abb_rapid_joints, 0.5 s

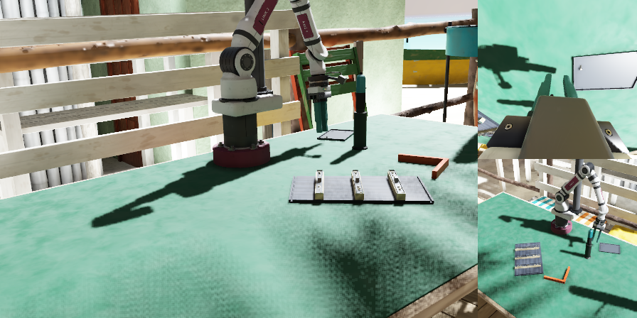R joints -92 31 124 -24 33 -95, 24 315 48, 14 -5 -99, -23 97 -8, 24. Camera 1165 -850 396, -78 56 -26, 60 80 -5
MoveAbsJ [-92.0,31.4,123.9,-24.4,32.7,-95.3], vmax, fine, tool0;
g_MoveTo 24.0;

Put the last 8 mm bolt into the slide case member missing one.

MoveAbsJ [-93.3,35.9,120.2,-21.3,24.6,-109.5], vmax, fine, tool0;
